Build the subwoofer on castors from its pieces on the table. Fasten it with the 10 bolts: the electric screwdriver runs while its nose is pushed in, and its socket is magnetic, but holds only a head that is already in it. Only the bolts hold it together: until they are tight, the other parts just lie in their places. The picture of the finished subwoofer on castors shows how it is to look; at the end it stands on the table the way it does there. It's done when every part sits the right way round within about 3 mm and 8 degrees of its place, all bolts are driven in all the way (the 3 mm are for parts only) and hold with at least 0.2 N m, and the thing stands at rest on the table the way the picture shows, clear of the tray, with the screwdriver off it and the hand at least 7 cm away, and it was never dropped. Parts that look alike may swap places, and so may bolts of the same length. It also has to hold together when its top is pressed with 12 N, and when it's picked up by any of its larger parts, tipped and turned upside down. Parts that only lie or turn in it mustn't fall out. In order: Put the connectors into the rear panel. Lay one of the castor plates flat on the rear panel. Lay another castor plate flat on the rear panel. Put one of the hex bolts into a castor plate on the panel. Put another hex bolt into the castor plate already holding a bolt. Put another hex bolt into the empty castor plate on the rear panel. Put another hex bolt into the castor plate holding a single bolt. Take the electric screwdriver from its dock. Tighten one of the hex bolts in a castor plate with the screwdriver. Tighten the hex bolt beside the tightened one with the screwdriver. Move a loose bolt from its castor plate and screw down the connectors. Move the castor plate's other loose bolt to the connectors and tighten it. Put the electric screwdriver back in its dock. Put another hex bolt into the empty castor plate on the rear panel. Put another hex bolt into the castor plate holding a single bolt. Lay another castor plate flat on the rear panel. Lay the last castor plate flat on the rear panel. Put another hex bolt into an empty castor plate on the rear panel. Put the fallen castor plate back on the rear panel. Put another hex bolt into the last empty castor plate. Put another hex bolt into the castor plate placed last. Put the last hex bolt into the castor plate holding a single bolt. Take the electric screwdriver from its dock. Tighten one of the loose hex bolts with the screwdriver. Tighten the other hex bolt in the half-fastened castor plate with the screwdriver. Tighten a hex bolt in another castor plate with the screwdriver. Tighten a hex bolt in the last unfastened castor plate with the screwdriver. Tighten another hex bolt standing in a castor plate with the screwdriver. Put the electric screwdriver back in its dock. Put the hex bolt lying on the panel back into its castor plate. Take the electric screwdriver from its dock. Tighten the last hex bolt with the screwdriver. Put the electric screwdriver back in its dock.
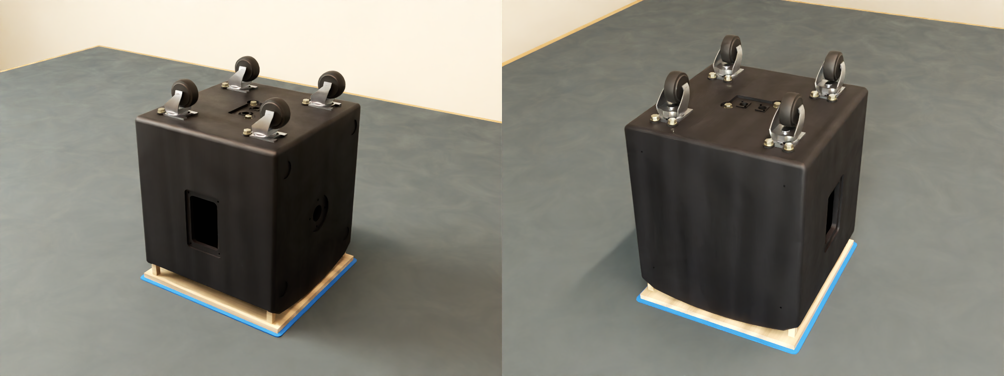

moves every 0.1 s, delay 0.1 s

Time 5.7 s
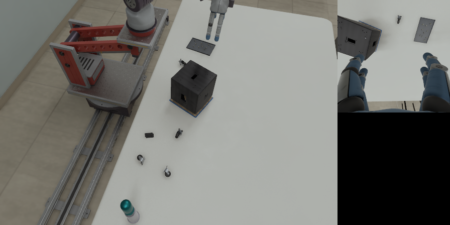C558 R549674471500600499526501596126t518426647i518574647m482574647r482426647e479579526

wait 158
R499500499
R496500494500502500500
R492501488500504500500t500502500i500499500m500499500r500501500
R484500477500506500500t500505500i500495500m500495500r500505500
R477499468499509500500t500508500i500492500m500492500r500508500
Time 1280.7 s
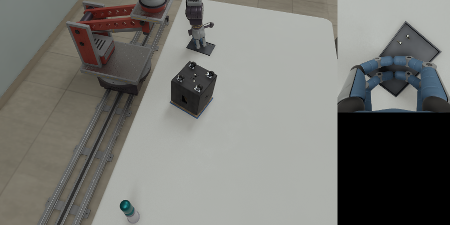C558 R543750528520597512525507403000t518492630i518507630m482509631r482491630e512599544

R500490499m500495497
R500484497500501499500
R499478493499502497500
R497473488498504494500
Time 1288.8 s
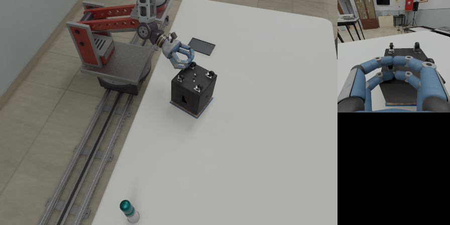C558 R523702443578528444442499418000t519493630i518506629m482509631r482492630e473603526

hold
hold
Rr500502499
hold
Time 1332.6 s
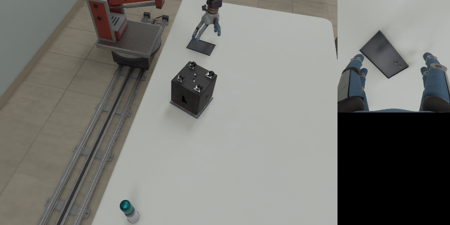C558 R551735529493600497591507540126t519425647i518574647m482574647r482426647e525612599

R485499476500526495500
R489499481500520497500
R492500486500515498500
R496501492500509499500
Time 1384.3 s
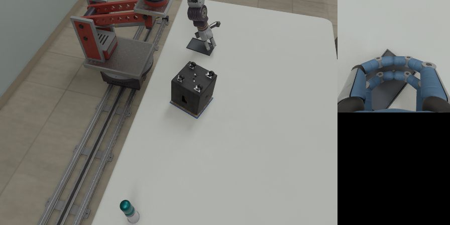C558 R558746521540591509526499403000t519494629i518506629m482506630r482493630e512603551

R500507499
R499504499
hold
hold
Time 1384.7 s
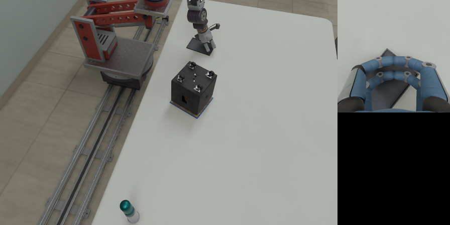C558 R557749521540591510526499403000t519494629i518506629m482506630r482493630e513605548

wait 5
Rm500497498
Rt500499500i500501500m500500499r500501499
Rt500495501i500505501m500504500r500496500
Rt500493501i500507502m500506501r500494501
Rm500506501
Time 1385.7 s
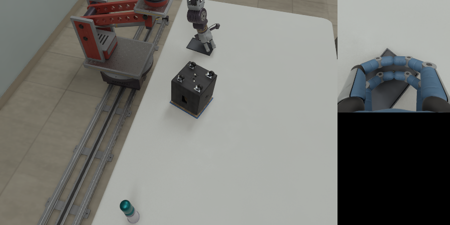C558 R557749521540591510526499403000t519492630i518507629m482507629r482493629e513605548

hold
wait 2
Rr500499500
hold
Rr500498500
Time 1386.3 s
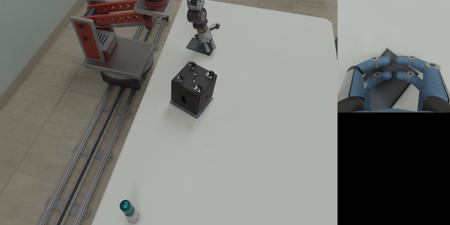C558 R557749521540591510526499403010t519487630i518513631m482513630r482487630e513605548

Rr500499500
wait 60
R500498500
R500495500
R500490500
R500486499
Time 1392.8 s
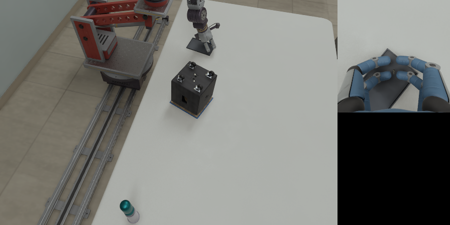C558 R557747521540591510526499403010t519487630i518513631m482513630r482487630e512605549

R500485499
R501488500
R501492501
hold
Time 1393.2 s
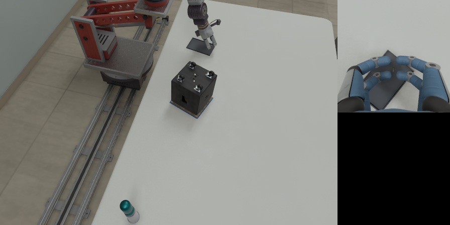C558 R558742521540591509526499403010t519487630i518513631m482513630r482487630e510601552

hold
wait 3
B500506500
B500518500
B500532500
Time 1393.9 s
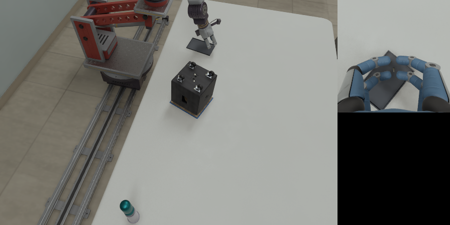C558 R558742521540591510526499403010t519487630i518513631m482513630r482487630e510601554

R500500500 B500544501
B499554501
B499561501
B499565500
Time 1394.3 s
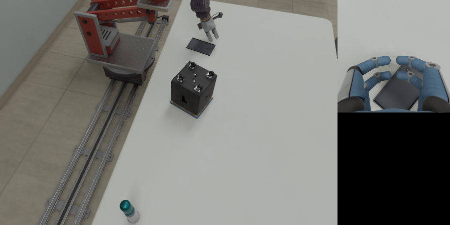C558 R562742538540591510526499403010t519487630i518513631m482513630r482487630e515601570

B499565500
B500561501
B500555501
B499546501
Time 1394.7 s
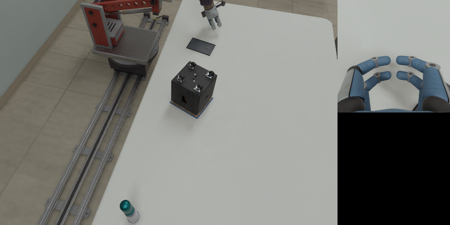C558 R569742564540591510526499403010t519487630i518513631m482513630r482487630e522601596

B499535500
B500522500
hold
hold
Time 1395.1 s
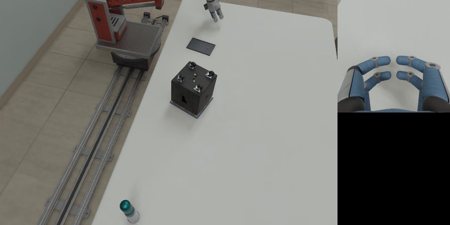C558 R573742580540591510526499403010t519487630i518513631m482513630r482487630e526601612

hold
hold
hold
hold
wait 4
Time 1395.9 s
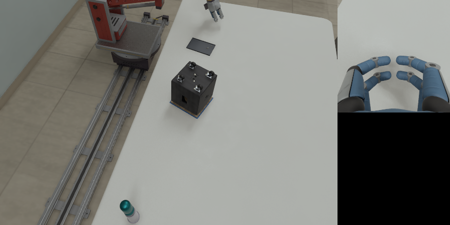C558 R573742580540591510526499403010t519487630i518513631m482513630r482487630e526601612

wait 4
Rt500499500i500502500m500501500r500499500
R499499498500499500500t500496500i500505500m500505500r500496500
R498499495499497501500t500492500i500508500m500508500r500492500
R496498491498494501500t500489501i500511500m500511500r500490500
R494497488498491501500t500489501i500512500m500512500r500488500
R492496483497488502500t500489501i500512500m500512500r500488500
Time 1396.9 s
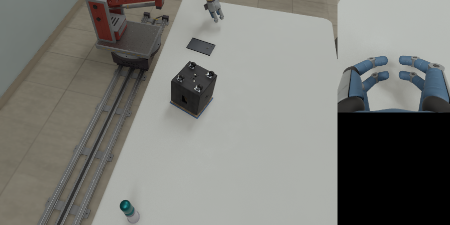C558 R572741578538592510530498405025t519479631i518520631m482520630r482480630e525601611

R491495477496485503500t500489504i500512504m500512505r500488505
R488495471495481503500t500489508i500512509m500511509r500489509
R485495467495478504500t500490511i500512513m500512513r500490512
R485496467494478504500t500491511i500511511m500511511r500490511
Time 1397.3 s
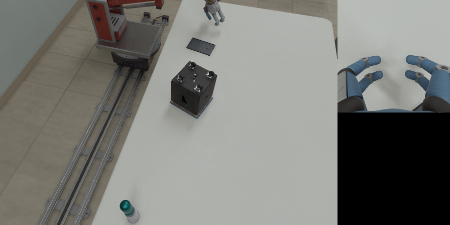C558 R568739569533594513550494414054t519465635i518535635m482535635r482466635e523602608

R487496470494479504500t500490507i500510507m500511507r500489507
R488497472494479503500t500490503i500510503m500510503r500488504
R488497472495479503500t500489501i500511502m500511502r500488502
R488497473495480504500t500489501i500511501m500511501r500488501
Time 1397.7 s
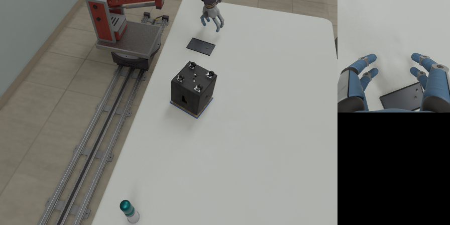C558 R562737556524596514575491434080t519453646i518548646m482549646r482452646e522606603

R489498474495480504500t500487500i500512500m500512500r500489500
R489497473494480503500t500489500i500511500m500511500r500489500
R489498472494480503500t500491500i500512499m500511499r500489499
R489496473494480504500t500488500i500511500m500511500r500488500
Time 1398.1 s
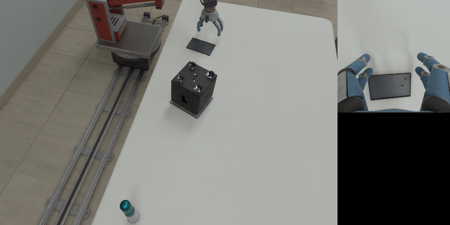C558 R557737544515598513591491460109t519438647i518562647m482562647r482438647e521610599

R489497473495480504500t500492500i500508500m500508500
R488497472495479504500t500494500
R486497470494477504500
R487498473494479503500
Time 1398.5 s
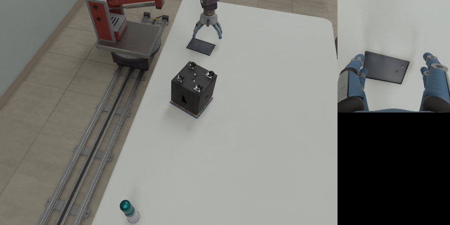C558 R552735532507599508599494489126t519427647i518574647m482574647r482426647e521613595

R489499477495482503500
R491500482496485503500
R493501486496488502500
R495501490497492501500
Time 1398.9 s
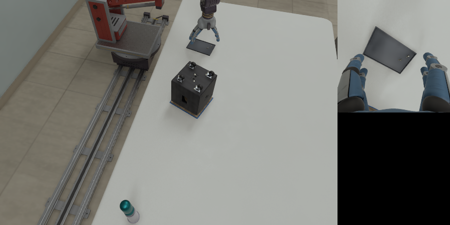C558 R547734522501600503599499517126t519426647i518574647m482574647r482426647e520616592

R497500493498495501500
hold
hold
R500500500500500500500
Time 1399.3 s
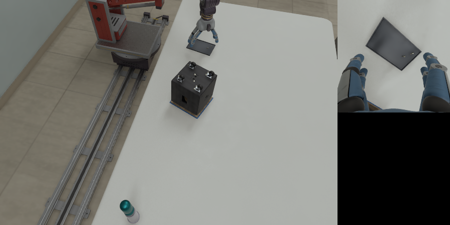C558 R546735519500600500597500525126t519426647i518574647m482574647r482426647e520617591

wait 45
R500499500
R500494501
R501487502
R501475502
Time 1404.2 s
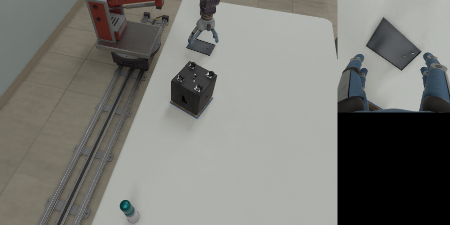C558 R546734519500600500597500525126t519426647i518574647m482574647r482426647e520617592

R500466501
R499456500
R499453499
R499453499
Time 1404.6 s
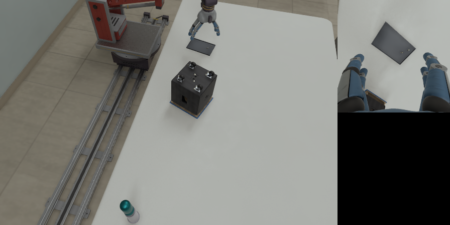C558 R546720519500600499597501525126t519426647i518574647m482574647r482426647e518611597

R499459499
R499470499
R500481500
R501491500
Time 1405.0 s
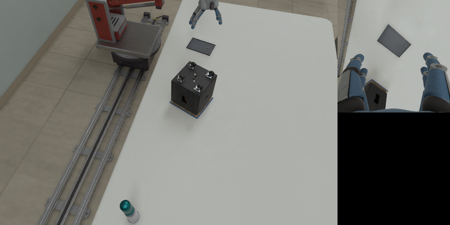C558 R545703519500600499597501525126t519426647i518574647m482574647r482426647e516605602

hold
hold
hold
hold
B500498500
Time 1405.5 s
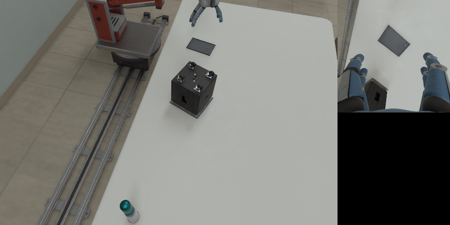C558 R546701519500600500597501525126t519426647i518574647m482574647r482426647e516605602

B500491500
B500478500
B500464500
B501452500
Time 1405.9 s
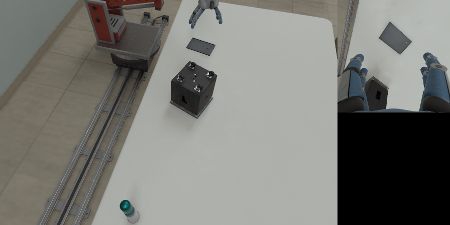C558 R544701514500600499597501525126t519426647i518574647m482574647r482426647e515605598

B501443500
B500437500
B500436500
B501438501
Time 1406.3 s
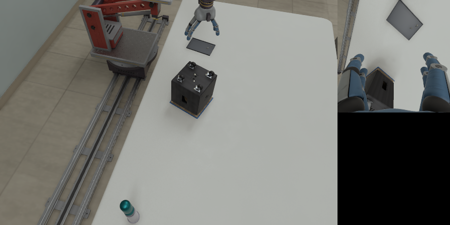C558 R538701490500600500597501525126t519426647i518574647m482574647r482426647e509605577

R500500500 B501443501
B500451500
B500462500
B501475500
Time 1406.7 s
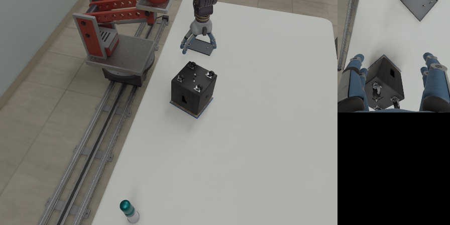C558 R532701468500600500597500525126t519426647i518574647m482574647r482426647e503605553

B500489500
hold
hold
hold
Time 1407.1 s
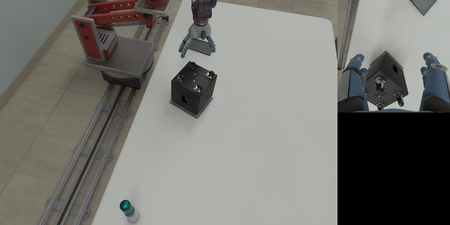C558 R531701464500600500597501525126t519426647i518574647m482574647r482426647e501605547

hold
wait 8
Rt500501500i500499500m500499500r500501500
R501501502500501500500t500505500i500496500m500496500r500504500
R503504505500504500500t500508500i500492500m500492500r500508500
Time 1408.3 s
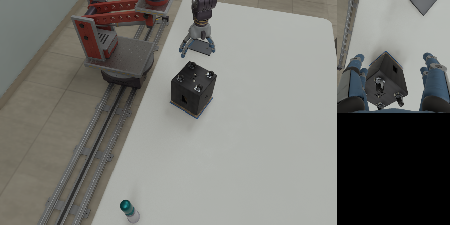C558 R531701464500600500597501525126t519426647i518573647m482573647r482427647e502605547

R505507510501507499500t500510500i500490500m500490500r500510500
R507510516502511499500t500510499i500490499m500490499r500510499
R510514523503517499500t500508499i500490499m500490499r500510499
R514520529503522498500t500506500i500490500m500490500r500510500
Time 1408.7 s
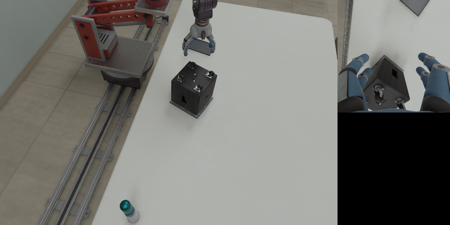C558 R534704469501600501599499513107t519439647i518561647m482561647r482439647e502604548

R516523530503524498500t500505500i500489500m500489500r500511500
R516523529503523498500t500506500i500489500m500489500r500511500
R515522529504523498500t500507499i500488497m500488497r500512497
R513520530504523498500t500508500i500489493m500488493r500511493
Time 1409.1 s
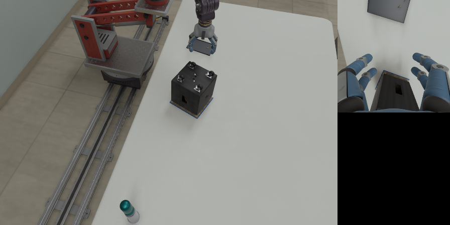C558 R540714482504600505598497479087t519446647i518548647m482548646r482452647e505602552

R514519531503523498500t500508500i500489489m500489489r500511489
R515518531503523498500t500508498i500489487m500490487r500511487
R516519532503524497500t500509493i500490490m500490490r500510490
R517521534504525497500t500509490i500490494m500490494r500510494
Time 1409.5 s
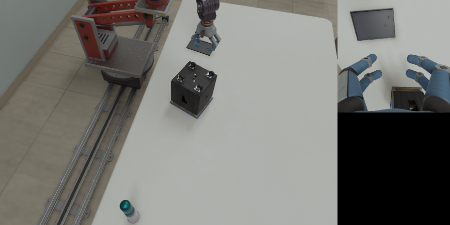C558 R546722495509599507585496447061t519456645i518533634m482533634r482467634e507600555

R517522533504525498500t500509488i500490498m500490498r500510498
R517521531504524498500t500509491i500490500m500490500r500510500
R515521528503523498500t500509494i500489500m500489500r500511500
R514521527503522498500t500508497i500489500m500489500r500511500
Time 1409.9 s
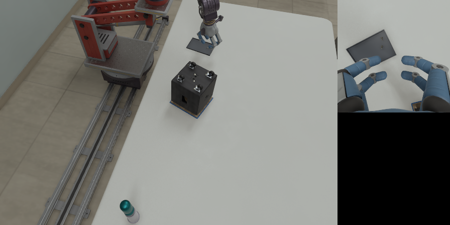C558 R554731508515599508561497421038t519468632i518522631m482522631r482478631e511599558

R512521525503521498500t500507499i500495500m500495500r500505500
R510520523503518498500t500505500i500495500m500495500r500505500
R507519519502514498500t500507500i500497500m500497500r500503500
R505519515501511499500t500508500
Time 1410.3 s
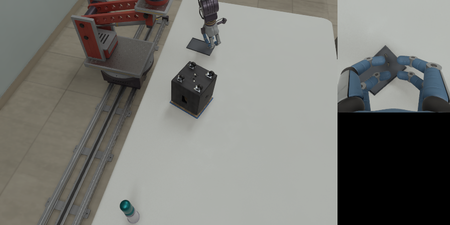C558 R558740518520598507536499407021t519477631i518514631m482514631r482486631e515601559

R503516508501507499500
R502512503t500506500
R500507501t500505500
R499504500t500500499i500499500m500499500r500501500
